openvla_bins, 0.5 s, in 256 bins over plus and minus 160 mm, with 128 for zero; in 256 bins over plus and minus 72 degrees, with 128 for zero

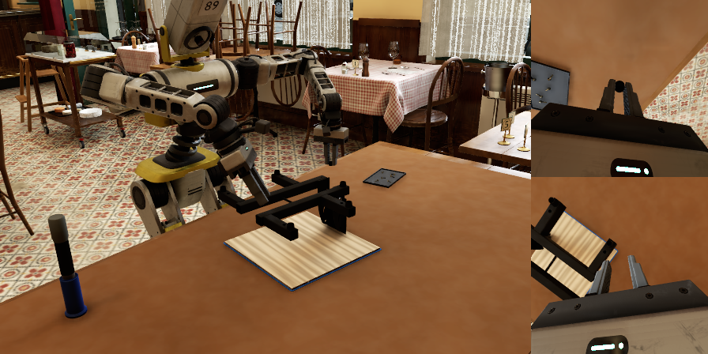R -6 40 1116, 51 84 21, -11 30 -95, 31. L 228 -55 1804, 4 93 37, -86 -15 48, 16. Base. Camera 690, -4 -93 -37

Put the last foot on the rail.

36 112 107 120 149 117 180 114 117 56 128 128 128 0 128 128 128
